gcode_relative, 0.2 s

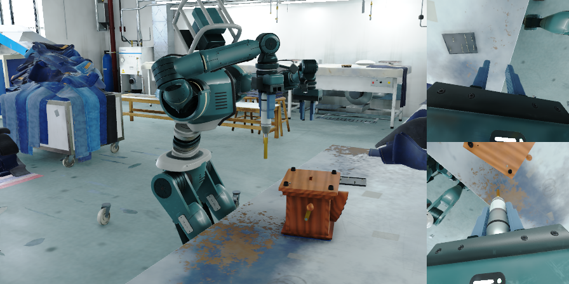R 403 -340 382, 0 0 -100, 77 -64 0, 31. L 400 219 273, 0 0 -100, -98 18 0, 32. Base. Camera 811 -1618 623, -41 88 -24, 91 41 -2

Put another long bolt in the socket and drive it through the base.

T1 G91 G1 X0.0 Y0.0 Z0.0 A0.0 B0.0 C0.0 S0.0
M100 (base) 2.4 10.9 -0.2
